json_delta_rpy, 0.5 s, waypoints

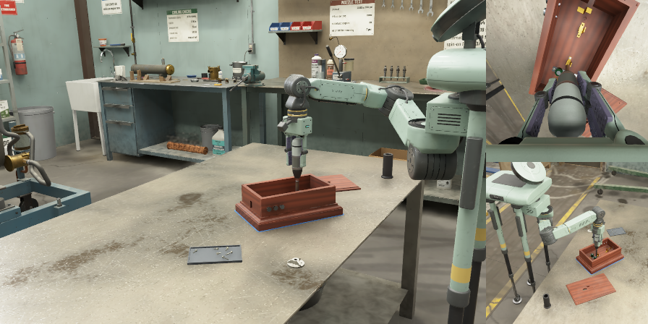R 653 -21 941, 0 0 -100, 97 -23 0, 35. Base. Camera -55 1309 1359, 55 -79 -27, -82 -57 -3

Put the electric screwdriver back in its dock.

{"arm": {"position": {"x": 0.0, "y": 0.0, "z": 6.0}, "rotation": {"roll": 0.1, "pitch": 0.2, "yaw": -0.1}, "grip": 0.00}}
